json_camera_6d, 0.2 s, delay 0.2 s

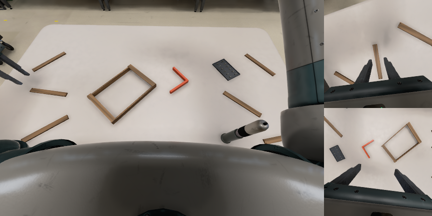R -14 -374 386, 0 42 91, -100 -2 1, 128. L -680 -147 570, 0 42 91, 16 -89 42, 44. Base. Camera 569, 0 -42 -91
{"right": {"position": [-0.014, -0.374, 0.386], "rotation": [-0.023, 0.908, -0.419, -1.000, -0.021, 0.009], "gripper": 0.128}, "left": {"position": [-0.680, -0.147, 0.570], "rotation": [-0.987, -0.145, 0.064, 0.159, -0.894, 0.419], "gripper": 0.044}, "base": [0.000, 0.000, 0.000]}

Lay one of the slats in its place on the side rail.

{"right": {"position": [-0.014, -0.374, 0.386], "rotation": [-0.023, 0.908, -0.418, -1.000, -0.021, 0.010], "gripper": 0.128}, "left": {"position": [-0.679, -0.128, 0.606], "rotation": [-0.987, -0.146, 0.063, 0.159, -0.896, 0.414], "gripper": 0.044}, "base": [0.000, 0.000, 0.000]}
